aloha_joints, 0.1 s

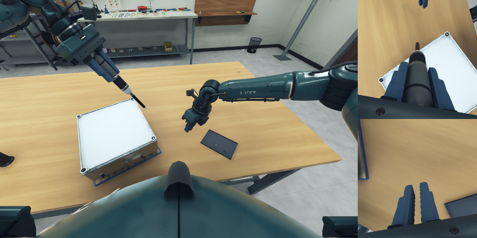R joints 91 28 -110 95 -83 55 24, 461 -43 79, 1 29 -96, 65 -73 -21, 10. L joints 103 54 -86 89 -61 87 -69, 490 214 322, 1 -46 -89, -95 27 -16, 29. Torso joints 365. Base. Head 0 48. Camera 108 0 531, 67 0 -74, 0 -100 0
[1.805, 0.938, -1.500, 1.559, -1.067, 1.525, -1.203, 0.27, 1.596, 0.483, -1.926, 1.666, -1.455, 0.957, 0.416, 0.09, 0.365, 0.000, 0.000, 0.000, 0.000, 0.835]

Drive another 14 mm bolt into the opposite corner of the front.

[1.884, 0.942, -1.526, 1.464, -1.101, 1.668, -1.055, 0.14, 1.637, 0.535, -1.983, 1.744, -1.480, 0.968, 0.882, 0.09, 0.363, 0.000, 0.000, 0.000, 0.000, 0.835]
